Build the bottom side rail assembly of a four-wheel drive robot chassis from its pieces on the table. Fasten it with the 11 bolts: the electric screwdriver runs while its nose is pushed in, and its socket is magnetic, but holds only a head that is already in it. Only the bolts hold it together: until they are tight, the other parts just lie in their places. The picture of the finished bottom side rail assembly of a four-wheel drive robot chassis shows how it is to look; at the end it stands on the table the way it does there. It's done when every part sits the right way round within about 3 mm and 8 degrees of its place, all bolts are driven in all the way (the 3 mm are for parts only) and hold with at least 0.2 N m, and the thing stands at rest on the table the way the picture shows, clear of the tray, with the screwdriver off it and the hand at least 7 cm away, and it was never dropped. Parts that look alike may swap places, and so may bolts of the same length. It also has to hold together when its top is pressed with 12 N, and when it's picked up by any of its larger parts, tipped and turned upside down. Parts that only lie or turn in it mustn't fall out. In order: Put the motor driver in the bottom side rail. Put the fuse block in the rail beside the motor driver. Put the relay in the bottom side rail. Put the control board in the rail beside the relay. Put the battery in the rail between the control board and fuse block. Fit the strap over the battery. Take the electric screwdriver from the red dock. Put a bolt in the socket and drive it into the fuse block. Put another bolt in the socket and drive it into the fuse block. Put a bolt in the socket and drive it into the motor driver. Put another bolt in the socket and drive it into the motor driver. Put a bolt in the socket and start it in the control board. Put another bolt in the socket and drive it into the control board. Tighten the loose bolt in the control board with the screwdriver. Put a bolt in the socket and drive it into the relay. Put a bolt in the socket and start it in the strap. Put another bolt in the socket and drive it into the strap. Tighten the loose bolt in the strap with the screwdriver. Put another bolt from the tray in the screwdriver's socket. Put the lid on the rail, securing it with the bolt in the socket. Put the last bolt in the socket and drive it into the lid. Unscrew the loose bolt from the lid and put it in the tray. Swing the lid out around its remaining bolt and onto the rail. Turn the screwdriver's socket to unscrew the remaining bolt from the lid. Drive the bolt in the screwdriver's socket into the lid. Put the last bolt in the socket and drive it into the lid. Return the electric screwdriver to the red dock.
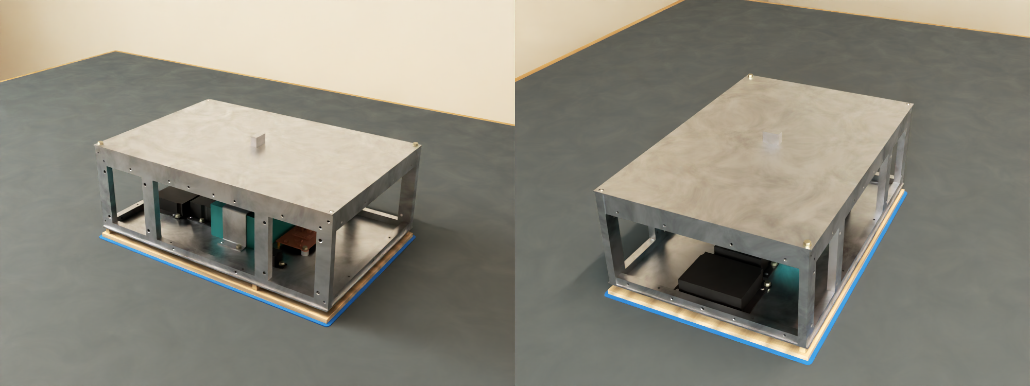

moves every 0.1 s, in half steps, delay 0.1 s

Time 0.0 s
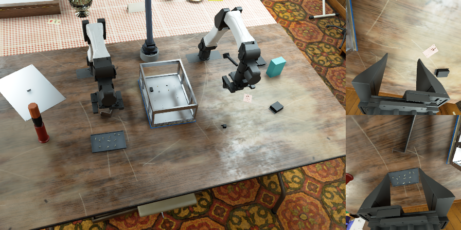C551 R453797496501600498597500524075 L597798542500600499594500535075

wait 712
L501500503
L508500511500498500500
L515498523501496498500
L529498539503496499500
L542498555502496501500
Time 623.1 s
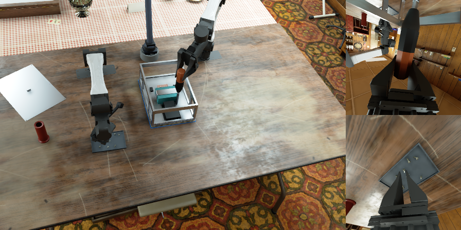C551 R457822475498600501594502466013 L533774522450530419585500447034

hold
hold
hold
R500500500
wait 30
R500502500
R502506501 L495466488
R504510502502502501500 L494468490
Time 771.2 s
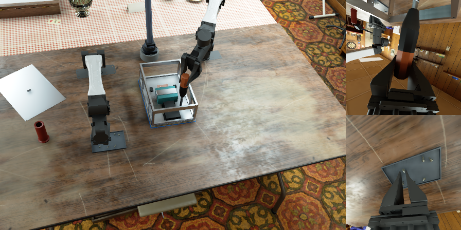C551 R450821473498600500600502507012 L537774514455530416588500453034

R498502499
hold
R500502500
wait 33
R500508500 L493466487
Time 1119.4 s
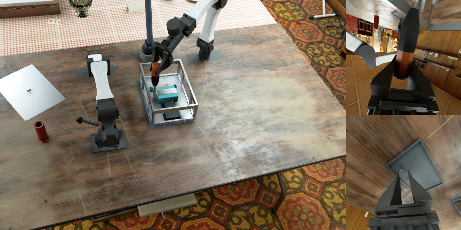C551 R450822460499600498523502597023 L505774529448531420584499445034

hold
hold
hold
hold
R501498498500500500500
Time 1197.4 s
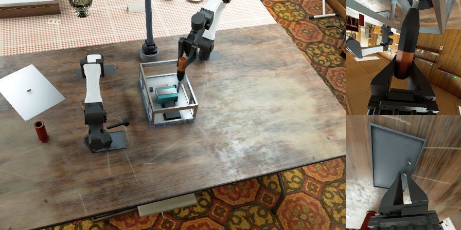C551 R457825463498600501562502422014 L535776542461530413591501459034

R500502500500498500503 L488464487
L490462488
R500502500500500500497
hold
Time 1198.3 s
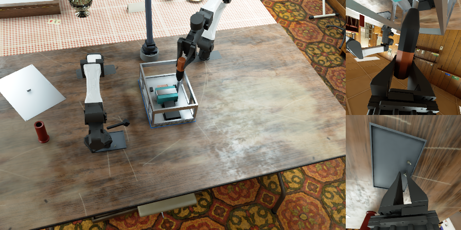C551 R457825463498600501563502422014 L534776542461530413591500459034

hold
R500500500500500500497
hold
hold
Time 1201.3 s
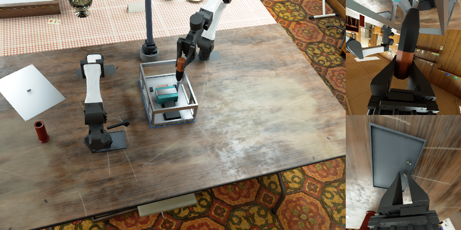C551 R457825463498600501563502422017 L534777542461530413591500459034

R500500500
hold
hold
hold
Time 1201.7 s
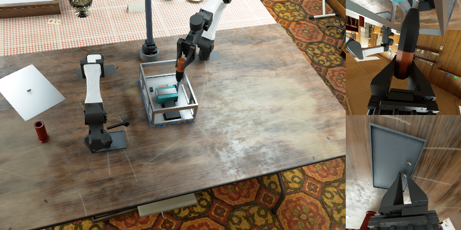C551 R457825463498600501563502422014 L534777542461529413591500459034

R500500500500500500503
R500500500500500500503
R501498498500500500497
hold
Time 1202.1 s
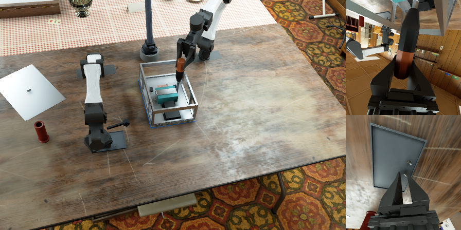C551 R457825463498600502563503422017 L534777542461529413591500459034

hold
hold
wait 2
R500502500500500500503
hold
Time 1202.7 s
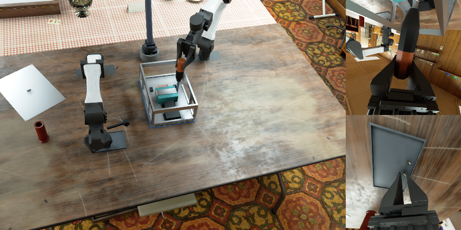C551 R457825463498600501563502422014 L534777542461529413591500459034

R502502501500500500497
hold
hold
hold
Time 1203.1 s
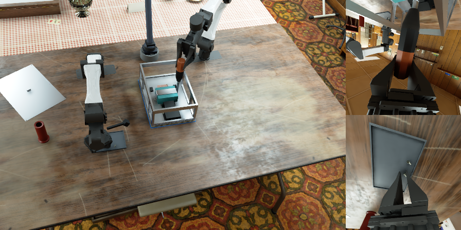C551 R457825463498600502563503422014 L534777542461529413591500459034

hold
hold
R500500500500500500503
R500500500500500500503
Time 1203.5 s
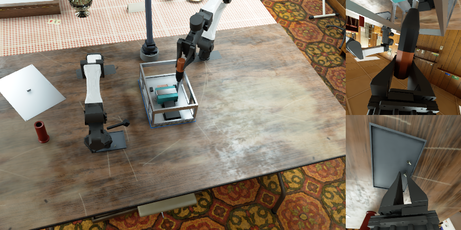C551 R457825463498600502563503422014 L534777542461529413591500459034

R501498498498500499497
R502498496
hold
R501500498
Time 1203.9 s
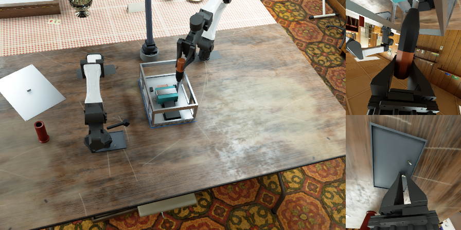C551 R457825463498600502563503422012 L534777542461529413591500459034

hold
L496466487
L497468487
L497468487
L498466486
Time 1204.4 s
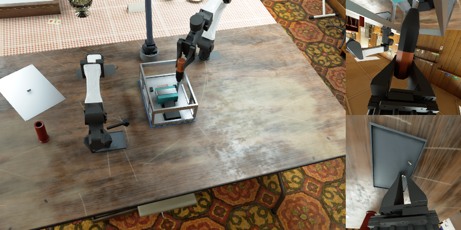C551 R457825463498600502563502422012 L534778542461530413591500459034

L498464486
hold
L495464488
L493464487
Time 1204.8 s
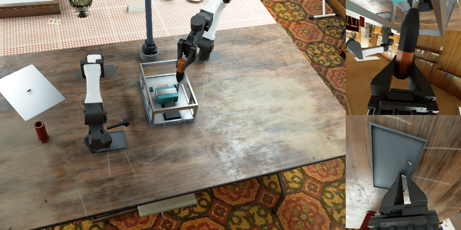C551 R457825463498600502563502422012 L535778542461530413591501459034

L491462487
L490464488
hold
L493466487
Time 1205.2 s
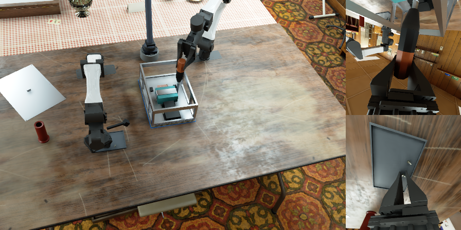C551 R457825463498600502563502422012 L534778542461530413591501459034

hold
hold
hold
hold
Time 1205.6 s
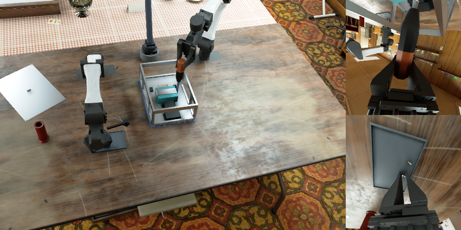C551 R457825463498600502563502422012 L534778542461530413591501459034

hold
hold
hold
hold
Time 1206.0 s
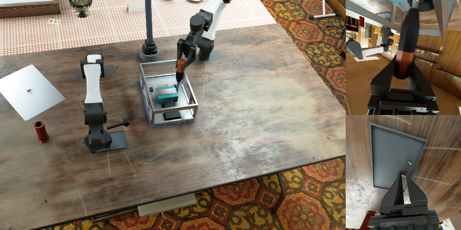C551 R457825463498600502563502422012 L534778542461530413591501459034

hold
hold
hold
hold
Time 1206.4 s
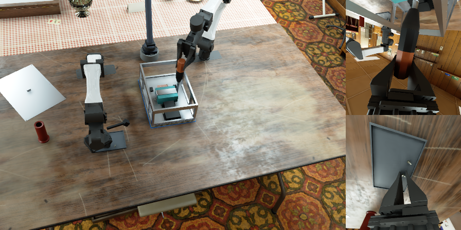C551 R457825463498600502563502422012 L534778542461530413591501459034

hold
hold
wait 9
R501500498500500500497
L496470489
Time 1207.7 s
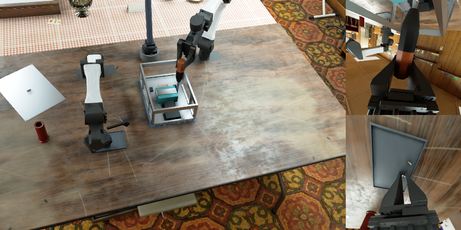C551 R457825463498600502563502422011 L534778542461530413591501459034

R501500498500500500497 L497478492487500507500
L500498500496500503500
L502524510508500497500
R502500501 L506552523521500490500
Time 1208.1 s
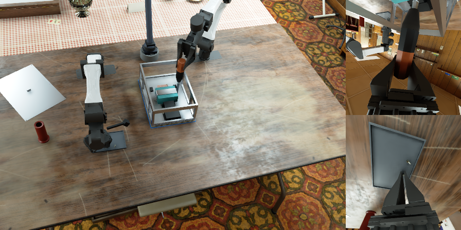C551 R457825462498600501563502422006 L534778542461529413591501459034

L512584538534500486500
R500502500500500500508 L519602547541502480500
L527612554547500479500
L527610554547500479500
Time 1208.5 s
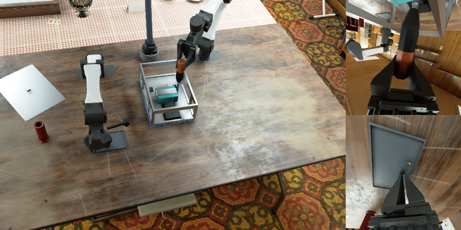C551 R457825463498600501563502422006 L534779542461529412592500460034

L526608556
hold
hold
hold
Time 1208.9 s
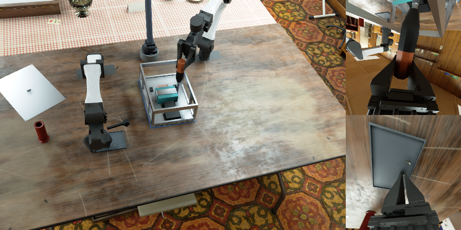C551 R457825463498600501563502422006 L534779542461528412592501460034

L528604555
hold
hold
hold
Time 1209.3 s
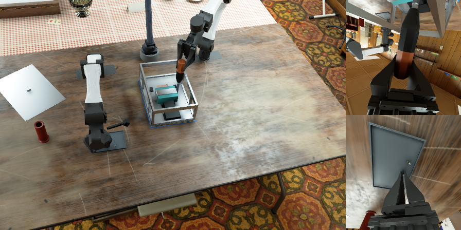C551 R457825463498600501563502422006 L535779542461528412591501460034

hold
hold
hold
hold
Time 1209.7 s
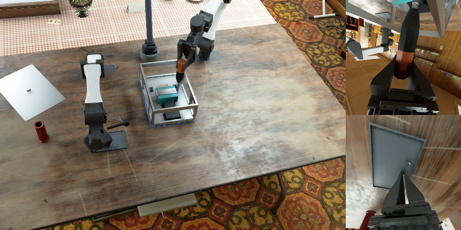C551 R457825463498600501563502422006 L535779542461528412591501460034

hold
L526606556
hold
hold
